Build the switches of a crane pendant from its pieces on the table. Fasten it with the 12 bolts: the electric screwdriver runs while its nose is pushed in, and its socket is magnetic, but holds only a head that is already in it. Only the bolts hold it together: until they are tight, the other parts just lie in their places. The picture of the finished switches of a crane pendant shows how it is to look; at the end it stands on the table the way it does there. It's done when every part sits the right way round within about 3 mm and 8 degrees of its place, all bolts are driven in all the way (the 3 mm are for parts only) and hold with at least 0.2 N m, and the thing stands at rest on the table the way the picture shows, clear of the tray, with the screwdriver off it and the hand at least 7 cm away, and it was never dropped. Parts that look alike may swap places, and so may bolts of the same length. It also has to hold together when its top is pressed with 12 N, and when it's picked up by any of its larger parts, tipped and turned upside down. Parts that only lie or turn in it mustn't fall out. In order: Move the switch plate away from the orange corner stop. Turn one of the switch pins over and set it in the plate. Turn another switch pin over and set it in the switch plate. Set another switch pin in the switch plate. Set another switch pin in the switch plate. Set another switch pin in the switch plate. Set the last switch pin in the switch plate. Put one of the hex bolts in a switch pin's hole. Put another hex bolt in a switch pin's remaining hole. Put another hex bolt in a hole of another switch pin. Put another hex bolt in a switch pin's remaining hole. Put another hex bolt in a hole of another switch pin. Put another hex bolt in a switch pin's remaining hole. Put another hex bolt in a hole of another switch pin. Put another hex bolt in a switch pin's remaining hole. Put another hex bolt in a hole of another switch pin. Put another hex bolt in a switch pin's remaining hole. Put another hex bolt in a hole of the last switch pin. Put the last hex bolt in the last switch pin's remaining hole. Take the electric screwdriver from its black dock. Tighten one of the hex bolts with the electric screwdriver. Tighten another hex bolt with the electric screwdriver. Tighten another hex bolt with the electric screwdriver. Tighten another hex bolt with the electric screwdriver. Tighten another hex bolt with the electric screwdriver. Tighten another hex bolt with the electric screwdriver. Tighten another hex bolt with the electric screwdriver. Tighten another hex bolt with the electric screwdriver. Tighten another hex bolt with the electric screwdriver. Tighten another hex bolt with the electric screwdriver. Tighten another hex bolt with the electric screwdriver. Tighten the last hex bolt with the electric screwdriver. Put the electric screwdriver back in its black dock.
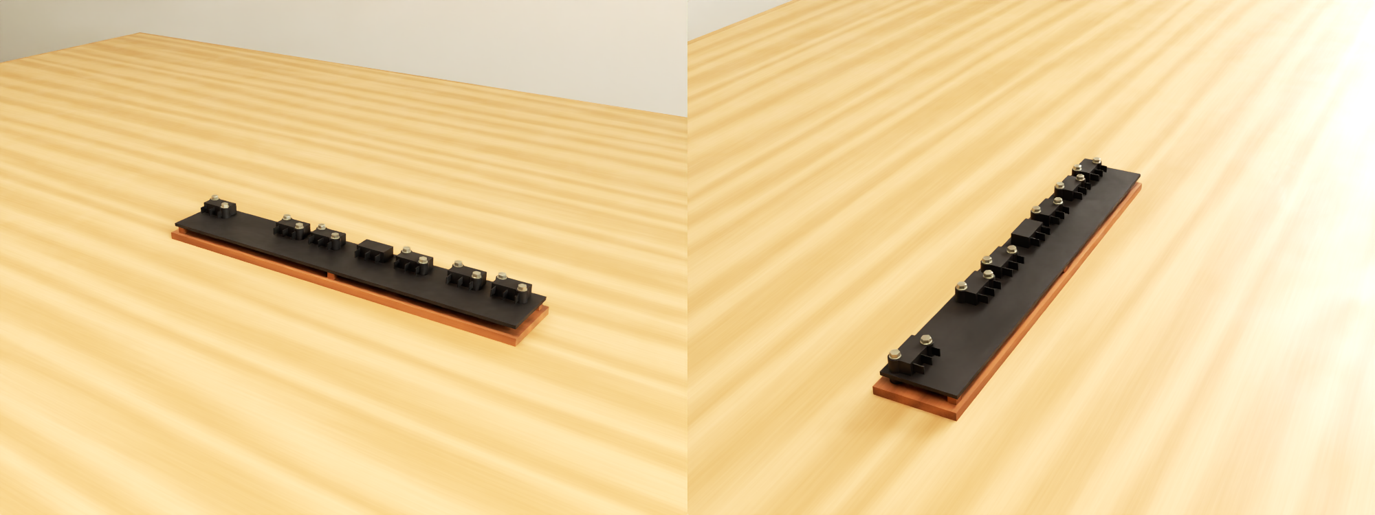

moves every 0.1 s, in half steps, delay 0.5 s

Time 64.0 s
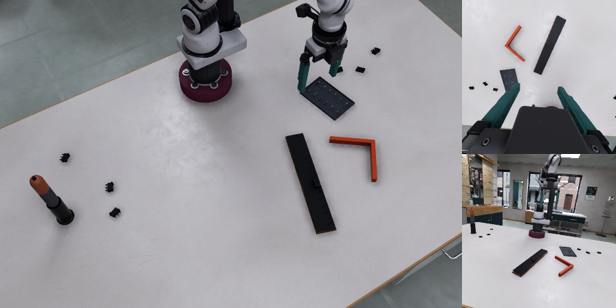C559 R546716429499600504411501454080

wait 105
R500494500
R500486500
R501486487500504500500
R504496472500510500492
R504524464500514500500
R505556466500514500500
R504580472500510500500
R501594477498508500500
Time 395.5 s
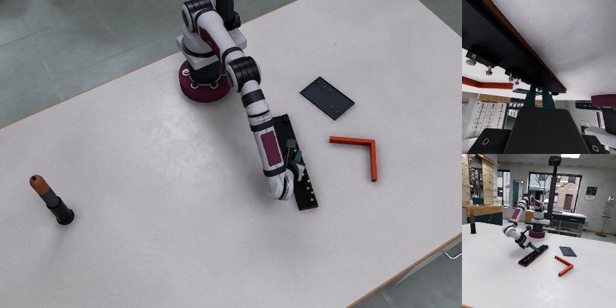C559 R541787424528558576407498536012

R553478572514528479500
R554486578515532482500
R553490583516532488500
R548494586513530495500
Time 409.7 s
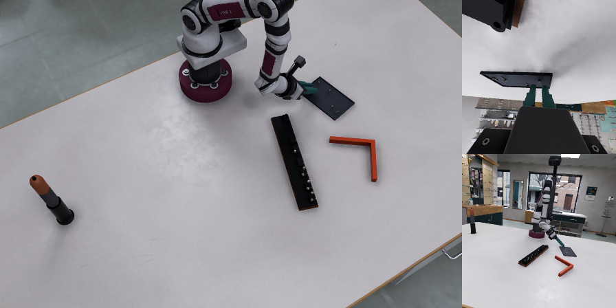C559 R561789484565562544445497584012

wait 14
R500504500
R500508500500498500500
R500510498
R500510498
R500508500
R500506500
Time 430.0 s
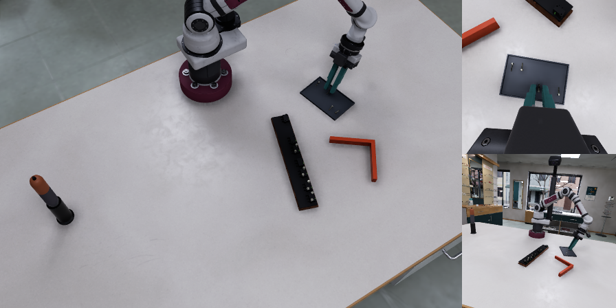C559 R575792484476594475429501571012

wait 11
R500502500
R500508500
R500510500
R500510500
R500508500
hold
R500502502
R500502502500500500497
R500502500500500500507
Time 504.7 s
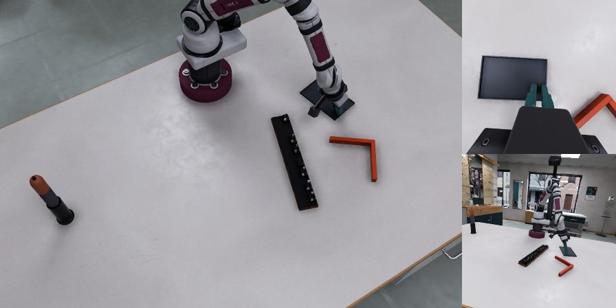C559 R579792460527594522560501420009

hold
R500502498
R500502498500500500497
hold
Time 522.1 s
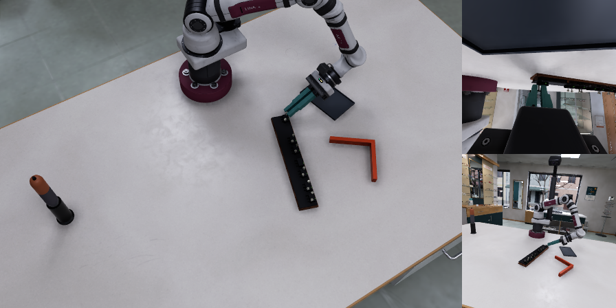C559 R540787455423546456547495412006

R500484498500502500500
R495470489495506497500
R491458477492512493540
R483454459487520488540
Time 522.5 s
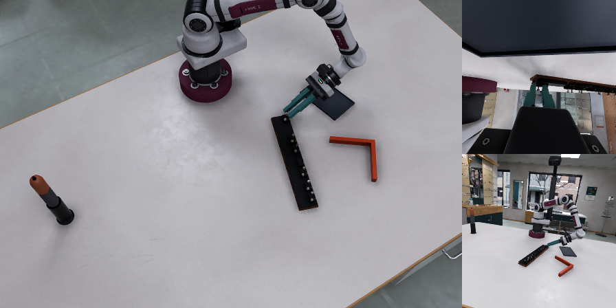C559 R540787455423546456547495412012

R475452442480530484540
R468452429475536481533
R464452422473540479500
R457452417473540477500
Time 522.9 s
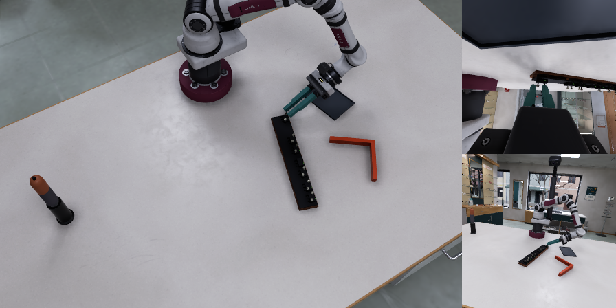C559 R539781452423547458543491410012

R451452417473540477500
R447454417473540479500
R446456420473538479500
R442458421473536479500
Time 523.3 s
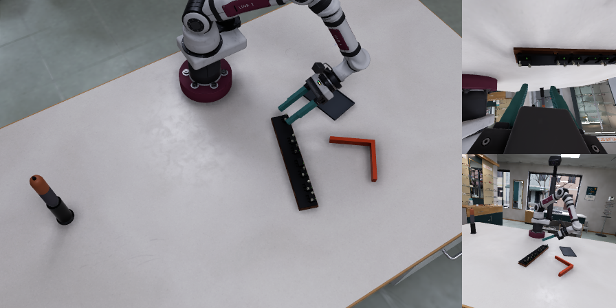C559 R533772441421552468521475406058

R438460422475536481500
R434462422475536481500
R428464424475536481500
R424466427475534481500
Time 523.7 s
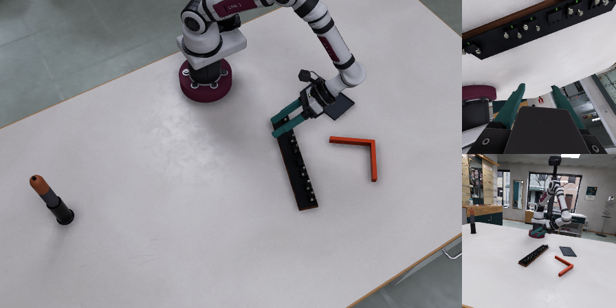C559 R522762424423561482487457411058

R423466431476534483500
R421466438476534483500
R413466441478532482500
R410468444478530482500
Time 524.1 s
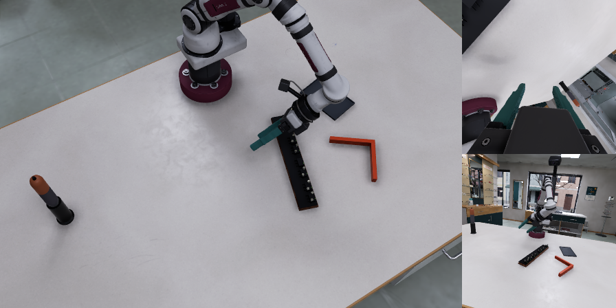C559 R508754408429570491457447427058

R408470446478530484500
R407470451478530484500
R406470455478530484500
R403472460478530484500
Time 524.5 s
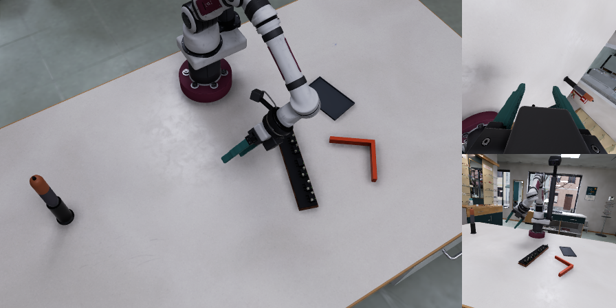C559 R492747395438578496433444450058

R402474464480530484500
R401474467481528486500
R399474467481528486500
R396474472481528486500
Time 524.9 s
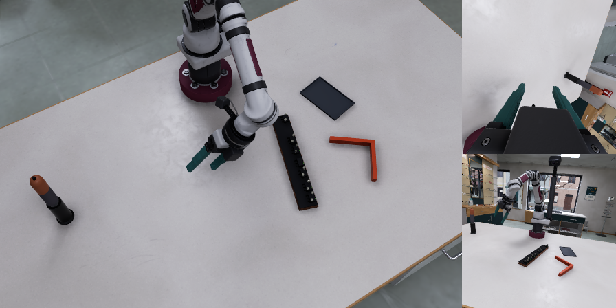C559 R472741385448585497418449475058

R395476478481526486500
R394480484481526488500
R391482489483526487500
R390480492483526487500
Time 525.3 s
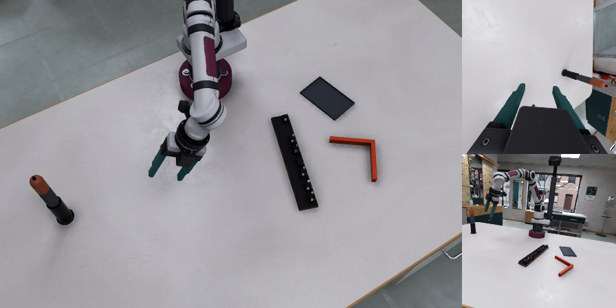C559 R452736378458590495409458501058

R392480493483526487500
R392484495483524487500
R393488499483524487500
R391492506483524487500
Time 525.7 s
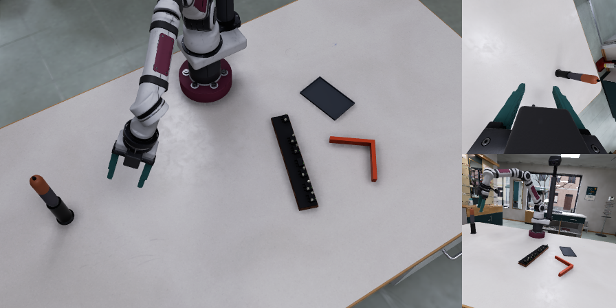C559 R430732374467594490408470524058

R388498512483524487500
R397520515483522489500
R413546515486520493500
R439568511490514494500
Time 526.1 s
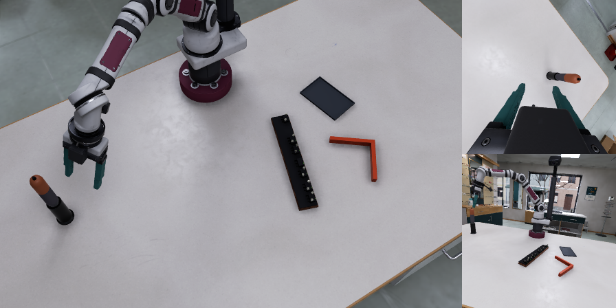C559 R407728373475596485411484544058

R466582505495508497500
R486580501
R496568499
R498556498
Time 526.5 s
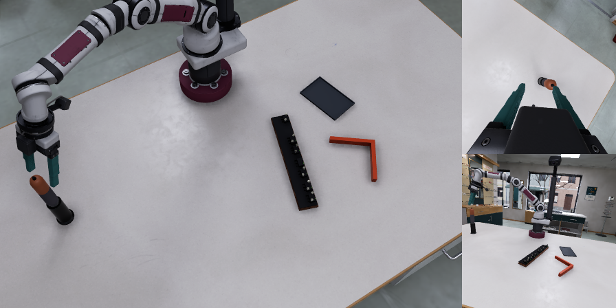C559 R386731376481596477419498559058

R500544500
R500530500
R500518500
R500510500
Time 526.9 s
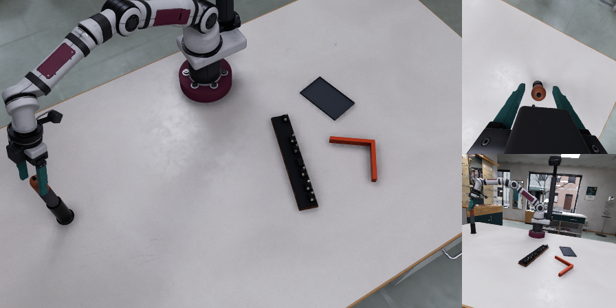C559 R380746377482595476423501563058

hold
hold
hold
hold
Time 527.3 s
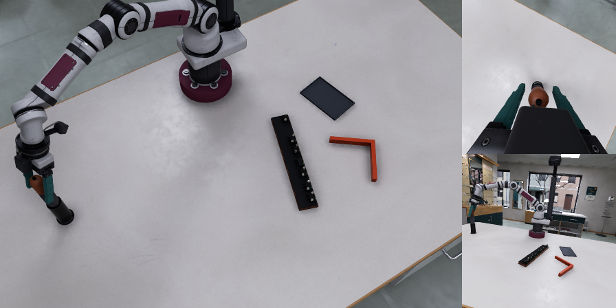C559 R379755377481595476423501563058

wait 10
R502500502
R504500501498500500500
hold
hold
R500500500500500500460
R500502500500500500460
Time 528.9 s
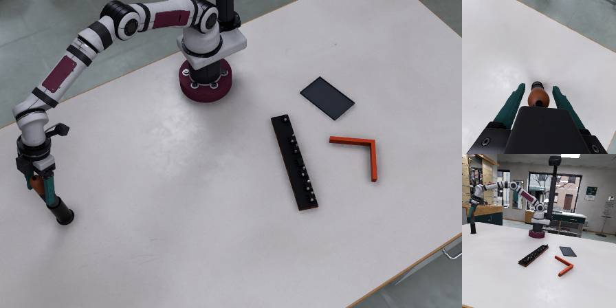C559 R380756377481595476423501563058

R500500500500500500460
R500500500500500500460
R500500500500500500460
R500500500500500500468
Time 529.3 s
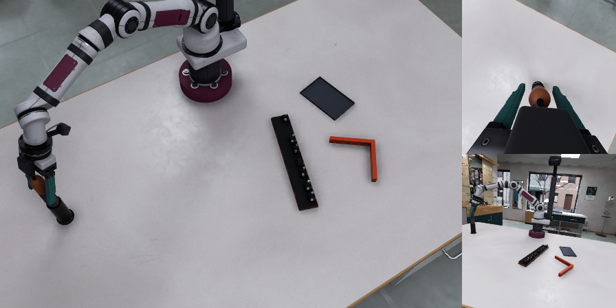C559 R380756377481595475423502563058

hold
hold
hold
hold
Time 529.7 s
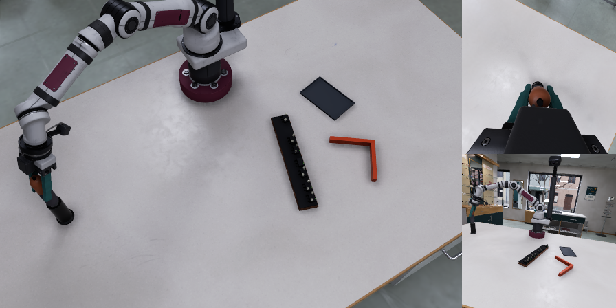C559 R380756377481595475423501563032

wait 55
R500492500
R500482500
R500464500
R500446500
R500426498
R502410500
R514402497502496502500
R529402494505492505500
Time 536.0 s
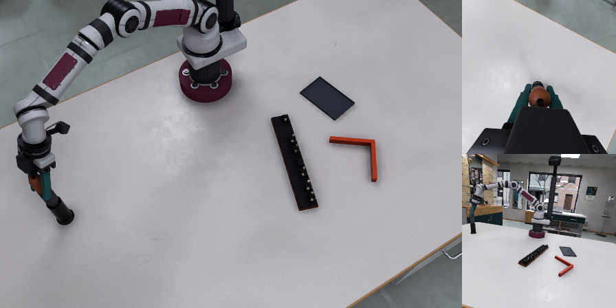C559 R380752378481595475423501563032

R555420490506492507500
R582444492506496507500
R600472500500506500500
R607492513492518492500
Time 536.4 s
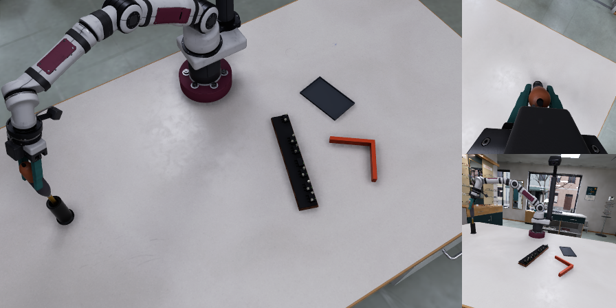C559 R381735377481595475422501562032

R611502519491522486500
R614506518495522485500
R615508510503518487500
R617512501510512490500
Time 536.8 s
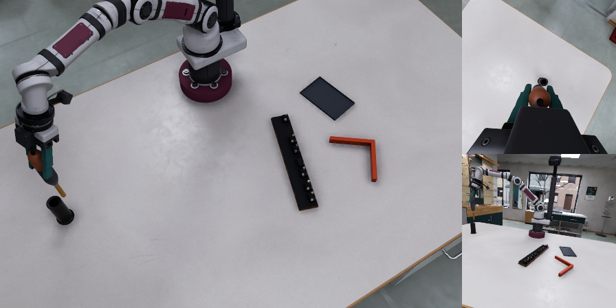C559 R397722376478595478421496561032

R616516495510508492500
R615516491511506494500
R612514490511506495500
R612514488510506498500
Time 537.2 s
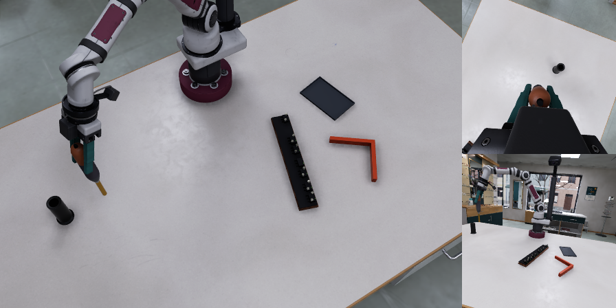C559 R420724379482596477432505573032

R612516490508504498500
R613516492508504500500
R612516496506504501500
R612514498504504501500
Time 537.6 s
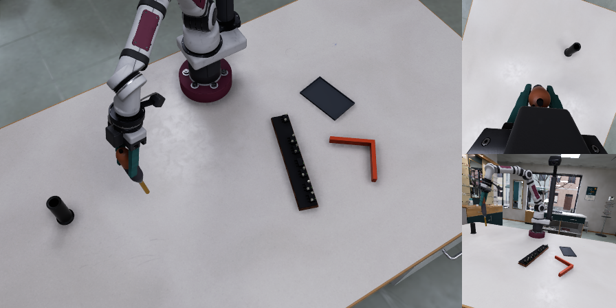C559 R444726378485598486436501577032

R613514500505504503500
R611512502503504503500
R611512502501506504500
R609510503499506504500
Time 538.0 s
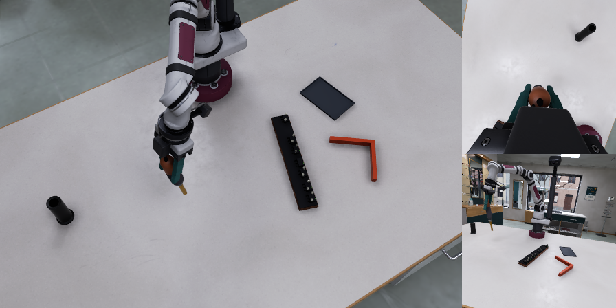C559 R468730376483598493439495579032

R610510505497506505500
R608510509497506505500
R609510511497506505500
R611510510495506505500
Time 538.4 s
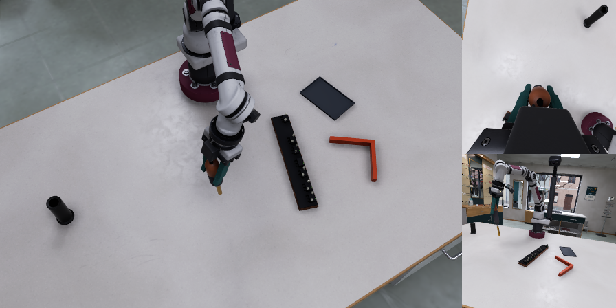C559 R491732377479598496442491581032

R610512515493508504500
R609514519490508502500
R599512521487510499500
R586510520487512497500
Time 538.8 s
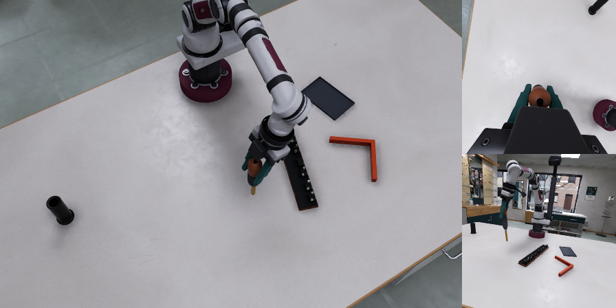C559 R514735379474597495446490584032

R569510518489510496500
R556512514491508496500
R537514508495506497500
R517516504
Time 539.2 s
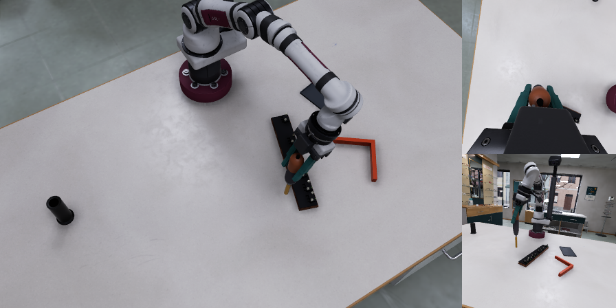C559 R537738383471595490452495588032

R506514501
hold
hold
hold
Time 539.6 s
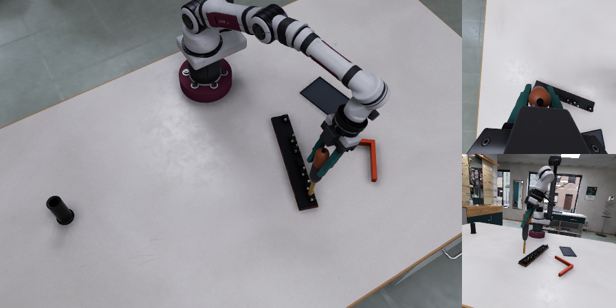C559 R549740386472595486458501591032

R500498500498500500500
hold
R500498502
hold
hold
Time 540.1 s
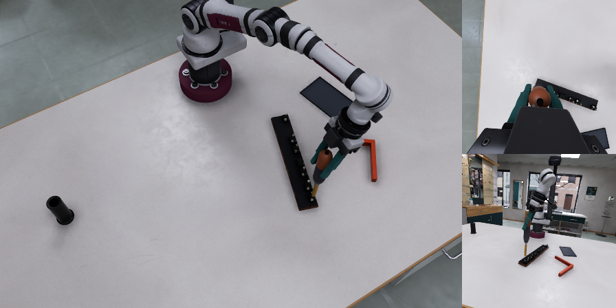C559 R550742386473595486458501591032

hold
hold
hold
hold
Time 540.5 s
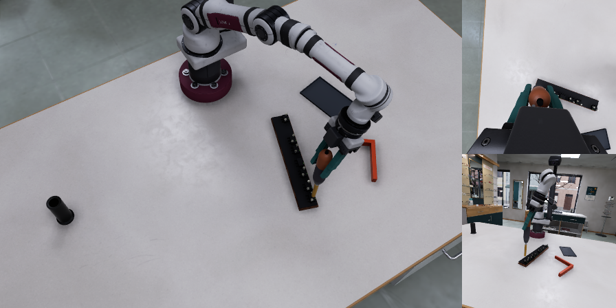C559 R550742386472595485458502591032

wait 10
R500500500
R500516502
R500534502
R502522502
R502498502
R502492502
R500502500
R498506500
hold
